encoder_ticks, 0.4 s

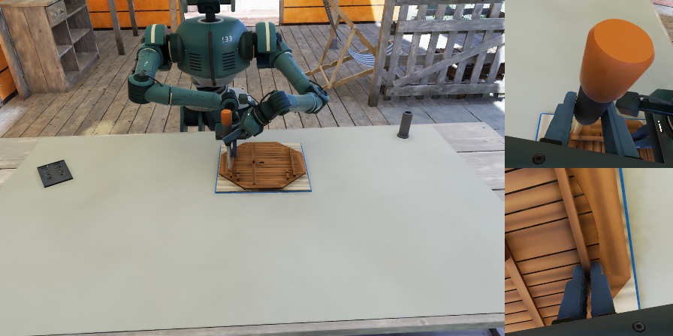R joints 82 4 -102 96 -99 78 -84, 358 66 29, 0 1 -100, -4 -100 -1, 6. L joints 57 31 -45 86 -76 83 -57, 492 58 178, -14 -78 -60, -98 18 1, 29. Torso joints 328. Base. Camera 1610 95 793, -83 3 -55, 5 100 -1
2985,2092,892,3140,919,2939,1096,6,2695,2406,1536,3024,1180,2993,1402,29,328,0,0,2048

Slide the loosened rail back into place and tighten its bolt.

2982,2092,889,3138,916,2936,1096,0,2675,2421,1539,3047,1181,2985,1401,0,328,0,0,2048
